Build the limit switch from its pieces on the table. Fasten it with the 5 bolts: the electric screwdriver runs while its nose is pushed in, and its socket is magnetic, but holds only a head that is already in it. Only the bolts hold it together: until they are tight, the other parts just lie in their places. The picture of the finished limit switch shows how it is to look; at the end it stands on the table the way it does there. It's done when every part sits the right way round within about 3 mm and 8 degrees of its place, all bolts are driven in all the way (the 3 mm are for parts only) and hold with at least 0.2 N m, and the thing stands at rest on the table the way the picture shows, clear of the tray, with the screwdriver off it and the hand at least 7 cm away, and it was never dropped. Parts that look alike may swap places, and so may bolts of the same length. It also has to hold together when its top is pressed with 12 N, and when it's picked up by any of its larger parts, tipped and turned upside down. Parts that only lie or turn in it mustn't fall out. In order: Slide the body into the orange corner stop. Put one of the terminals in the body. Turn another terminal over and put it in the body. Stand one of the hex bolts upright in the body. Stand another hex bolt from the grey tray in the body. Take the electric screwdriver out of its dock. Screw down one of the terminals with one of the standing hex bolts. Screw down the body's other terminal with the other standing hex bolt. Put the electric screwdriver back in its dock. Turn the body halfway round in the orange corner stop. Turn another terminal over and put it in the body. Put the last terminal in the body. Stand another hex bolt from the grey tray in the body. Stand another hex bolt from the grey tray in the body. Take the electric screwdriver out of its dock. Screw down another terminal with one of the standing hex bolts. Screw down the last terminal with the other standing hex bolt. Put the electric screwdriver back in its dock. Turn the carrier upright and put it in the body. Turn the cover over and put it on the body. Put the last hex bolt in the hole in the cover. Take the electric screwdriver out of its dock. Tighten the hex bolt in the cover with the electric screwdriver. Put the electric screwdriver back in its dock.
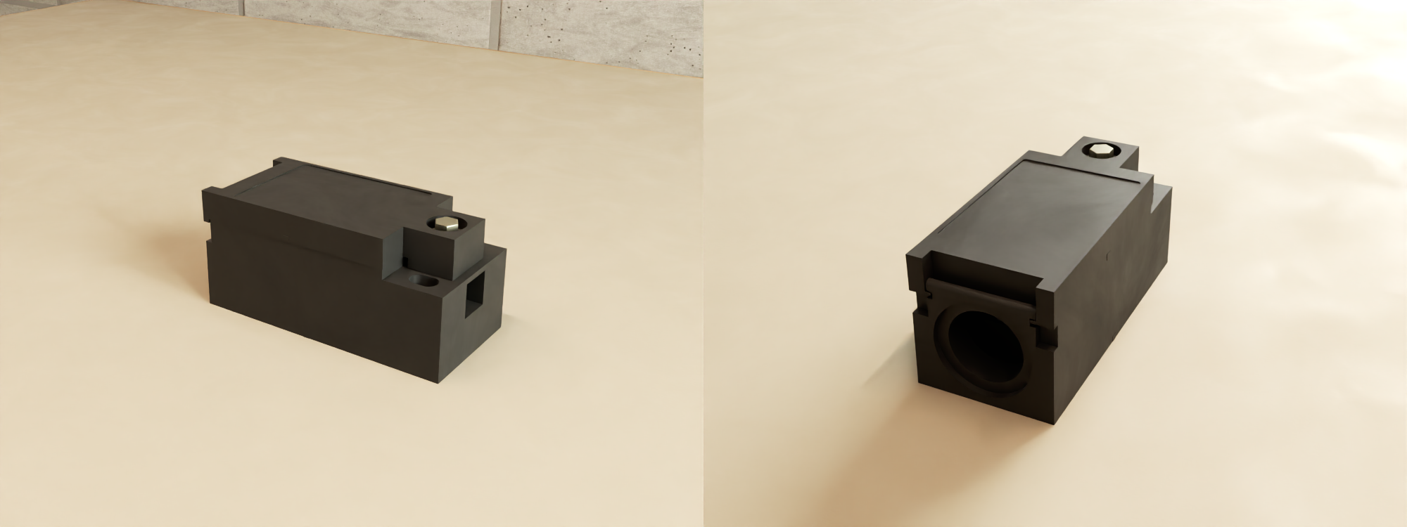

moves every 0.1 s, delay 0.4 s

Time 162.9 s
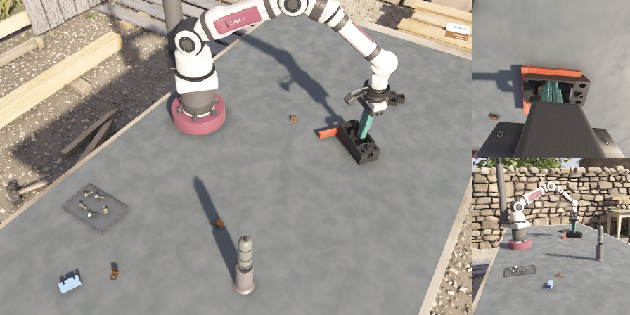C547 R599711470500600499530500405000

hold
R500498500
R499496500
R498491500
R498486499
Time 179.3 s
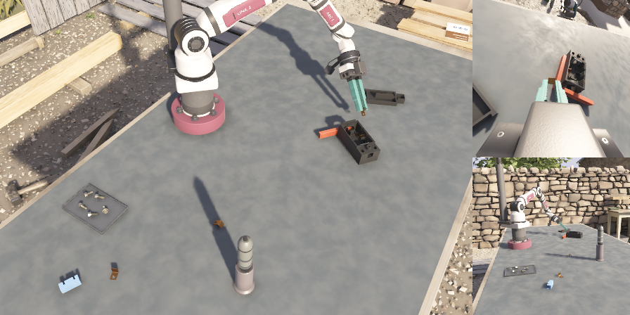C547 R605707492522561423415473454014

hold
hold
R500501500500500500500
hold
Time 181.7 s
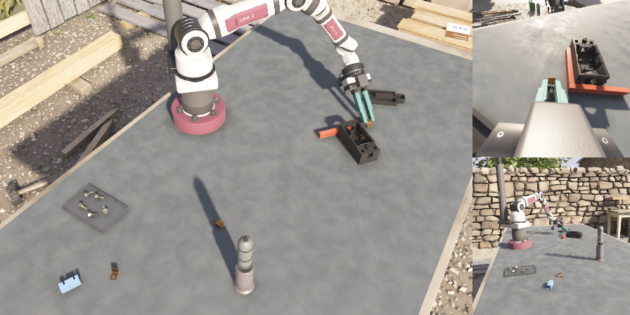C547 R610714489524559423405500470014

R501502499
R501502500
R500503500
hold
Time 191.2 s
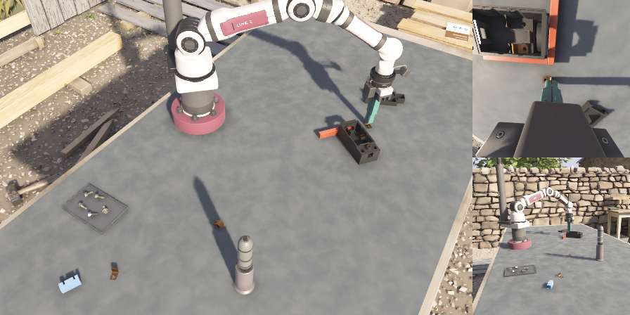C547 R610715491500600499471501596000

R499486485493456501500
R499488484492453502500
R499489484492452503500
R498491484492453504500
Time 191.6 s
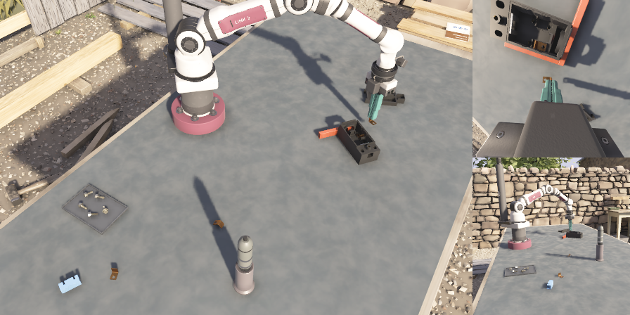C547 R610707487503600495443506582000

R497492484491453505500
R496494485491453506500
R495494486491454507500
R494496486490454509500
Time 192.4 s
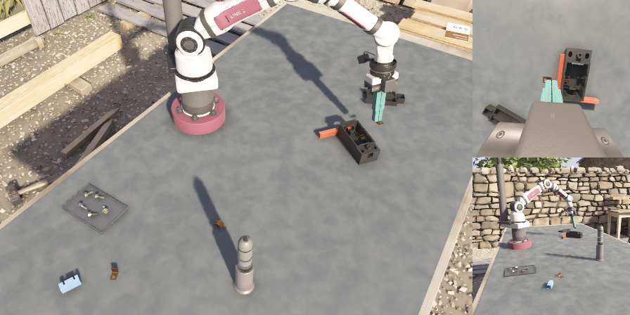C547 R608699474510598480409501460000

R490503490491456513500
R490503492492461513500
R491504493494468511500
R494504495496477508500
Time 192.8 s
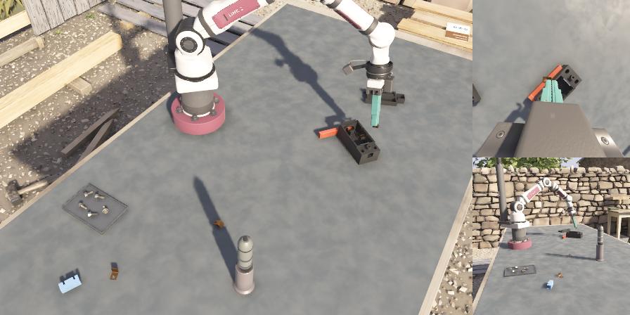C547 R605698468511596474456481412000

R497502497497485505500
R498501499498493503500
hold
R500500500
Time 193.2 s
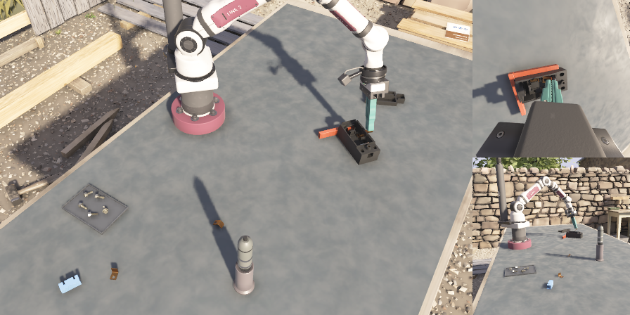C547 R601700465511595470514468406000

R500500500500500500500
hold
hold
hold
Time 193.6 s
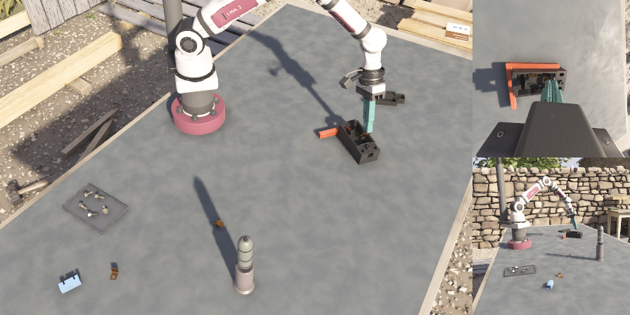C547 R600700464510594468529467410000

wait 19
R500502500
R501510500501500499500
R502523500501500498500
R503525500501501497500
R501515500
hold
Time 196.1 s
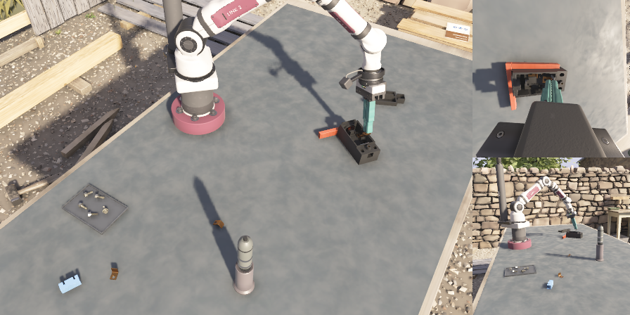C547 R600701464511594468529467410000

hold
hold
hold
hold
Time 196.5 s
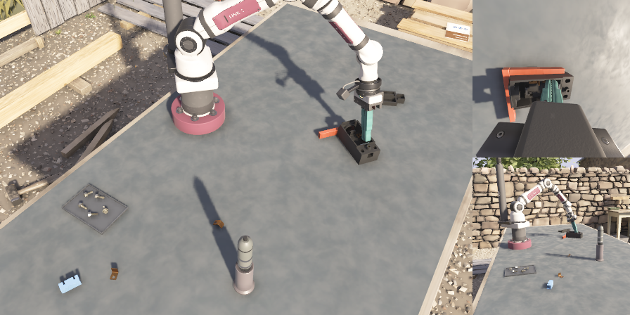C547 R601709464513594469527467410000

hold
hold
hold
hold
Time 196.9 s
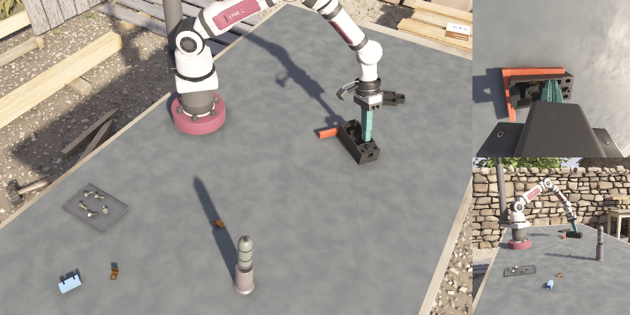C547 R601709464513594469527467410000

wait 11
R500500500500500500514
R500500500500500500512
hold
hold
R500499500
R500497500
R499495501
R498490501
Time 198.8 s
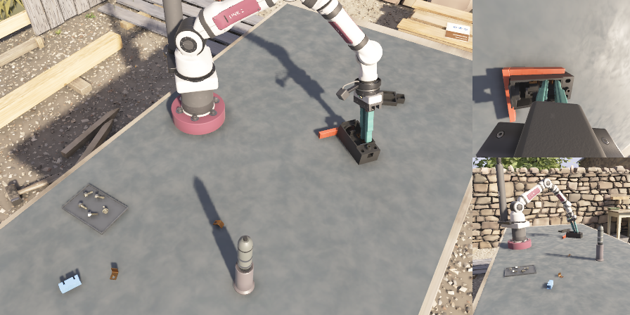C547 R601709464513594470527467410012

R498486501
R498486501
R498490501
R499495501
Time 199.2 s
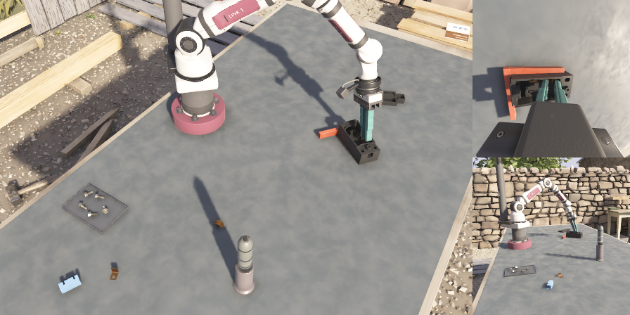C547 R600707464513594470527467410012

hold
hold
hold
hold
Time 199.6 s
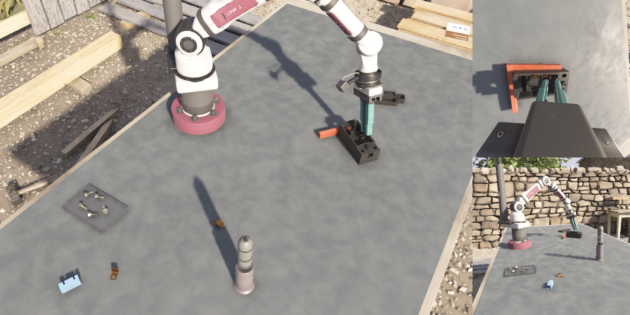C547 R600702465513594470527467410012

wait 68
R499499498
R498498493
R496497485501501500500
R493495475501502501500
R489494466500503501506
R485493458500504501500
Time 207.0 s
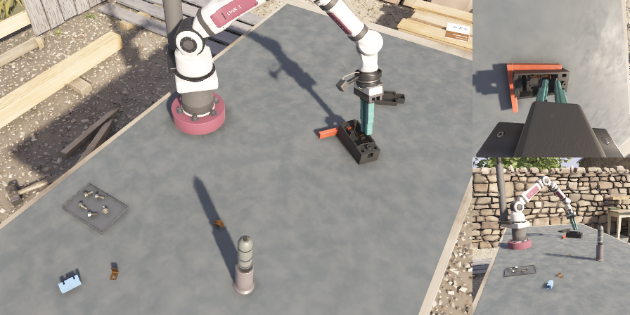C547 R600702465513594469527467410012

R481493453500505502500
R477494452501505502500
R475495454501505502500
R473495455500505502500
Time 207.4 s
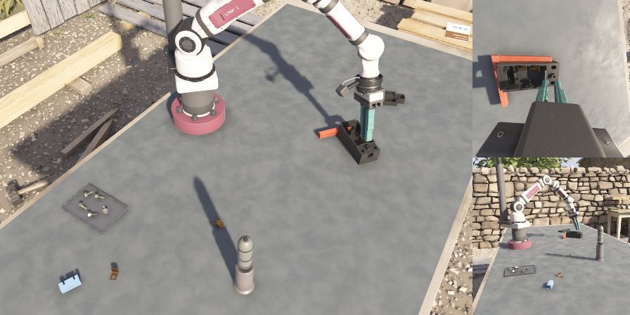C547 R597700455511595470525468409012

R471496456500505502500
R468496457501505501500
R466496459501505501500
R463496461501505502500
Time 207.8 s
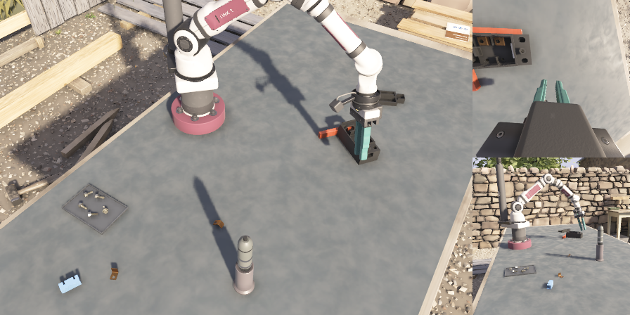C547 R587698435507596472519471406018

R461497462501505502500
R460498462501505502500
R459499464501504502500
R457498466501504502500
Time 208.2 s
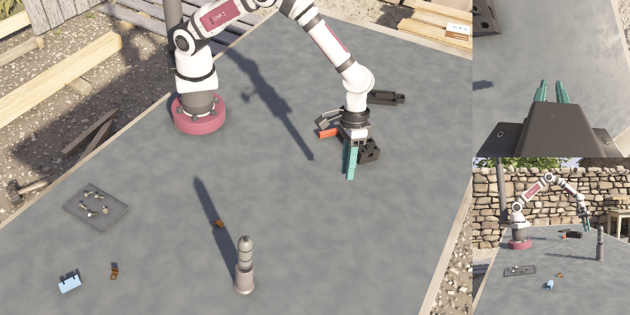C547 R574696417504596473513473405018

R456497469501505501500
R454498470501505501500
R452500472502505501500
R452500475502505501500
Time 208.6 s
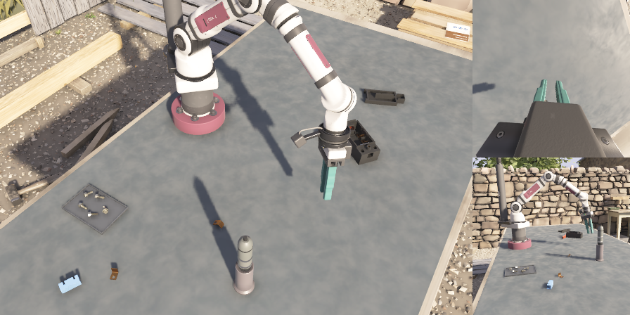C547 R557695401500597475508475403018

R452500478502504501500
R451500482502504501500
R449501484502504501500
R448500486502505501500
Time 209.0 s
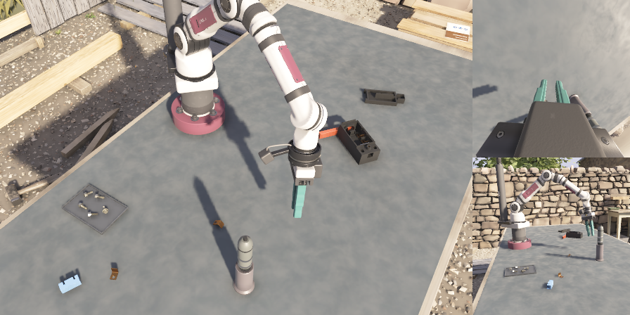C547 R538694388498598478501478402018

R446500488502505501500
R446502490502504500500
R446504492502504500500
R447505495502504500500
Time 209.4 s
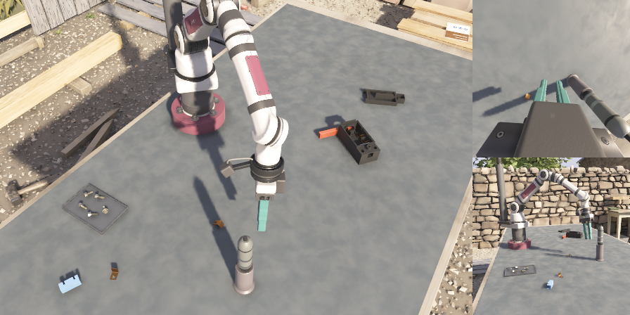C547 R517695380497598482495482402018

R447504498502505500500
R447504502502505500500
R447504505503504499500
R448504508503504499500
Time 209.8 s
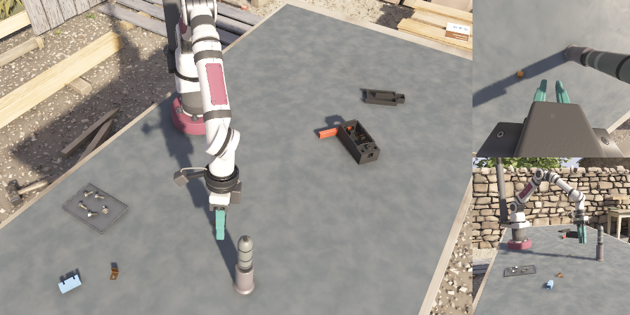C547 R494695376497599485489485402018

R448505510502504499500
R447506512502504499500
R448506514502504499500
R448505516502505498500
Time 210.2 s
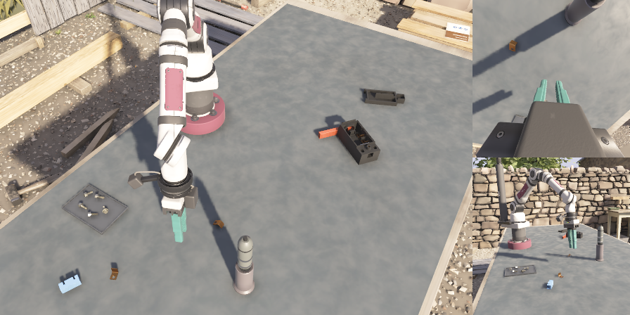C547 R471697376498599489483489402018

R449506519502505498500
R451506522502504498500
R453507525501504498500
R454507527501505498500
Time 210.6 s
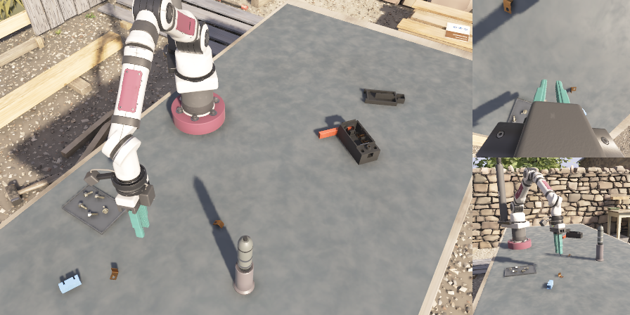C547 R449699381501600492477492403018

R456507528501505497500
R458507529501504497500
R461508529501504497500
R467508527501504497500
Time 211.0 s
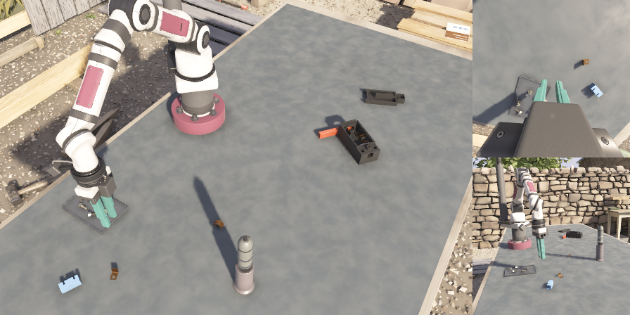C547 R428702390505600493470495405018

R474507524500503498500
R483506518500502499500
R490504512
R495502506
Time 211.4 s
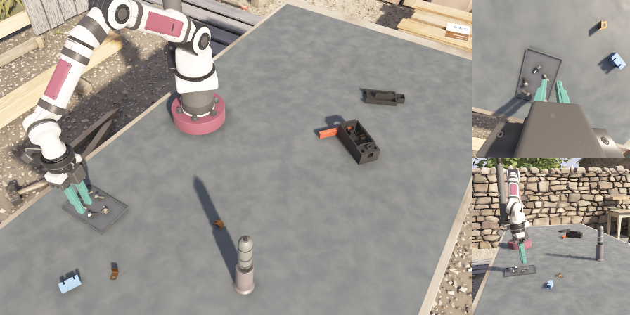C547 R410705402510599494464498407018

hold
hold
hold
hold
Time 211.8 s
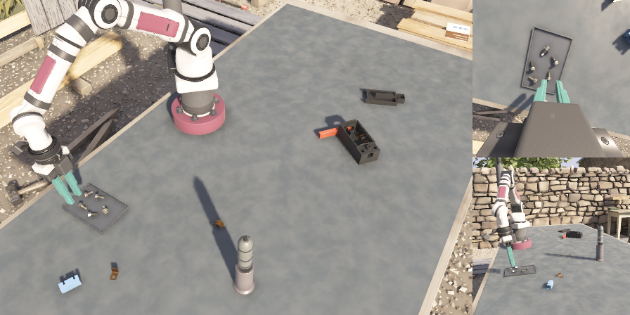C547 R402707410512599493461498408018

hold
hold
hold
hold
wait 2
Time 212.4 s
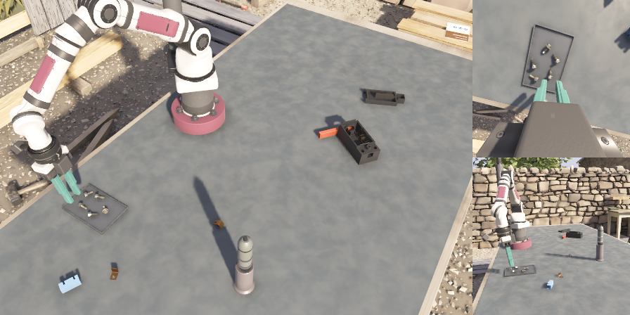C547 R402707411512599494461499408018

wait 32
R500502500
R501512500500501500500
R504527501500503499500
R504529501
R503517501
hold
R500500500
hold
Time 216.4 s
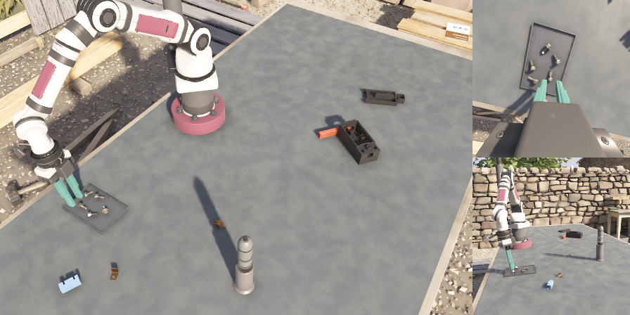C547 R402713411512599493459499409018

hold
hold
hold
hold
hold
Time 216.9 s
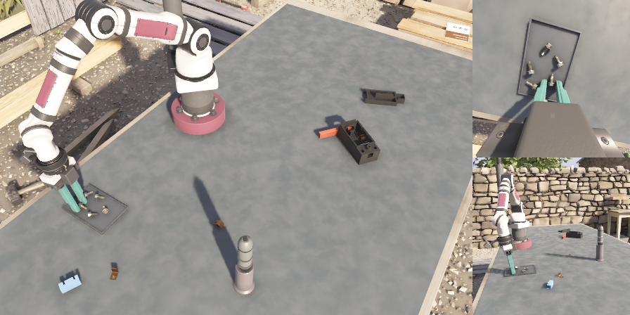C547 R403717411512599493458499409018

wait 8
R500500500500501500482
hold
hold
hold
hold
hold
R500498500
R500495500
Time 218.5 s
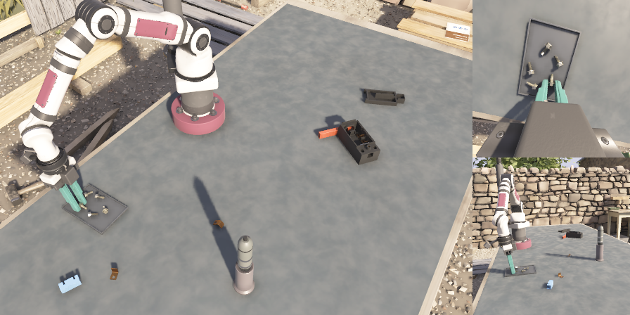C547 R403717411512599493458499409014

R503490497
R507485491500502500500
R513481484499505499500
R520479477499507497500
R529480472499509496500
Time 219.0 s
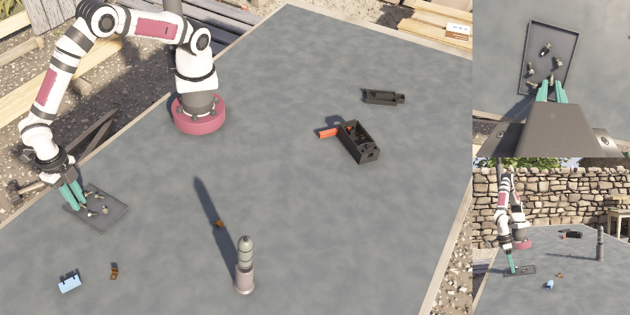C547 R403716411512599493457499409013

R537483467499510495500
R542486466499511493500
R544486469500511492500
R546486472501511492500
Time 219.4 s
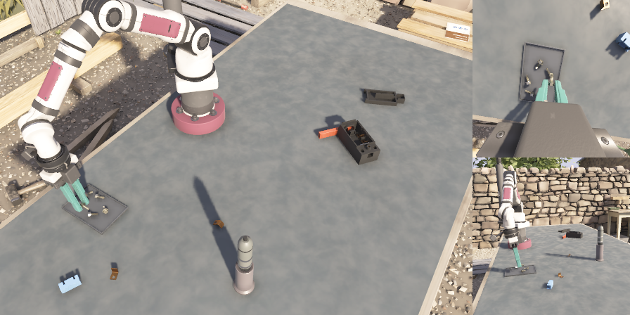C547 R410708403513599491450499413013

R549487474501511492500
R551488476502510492500
R551489480503510491500
R552491484504510491500
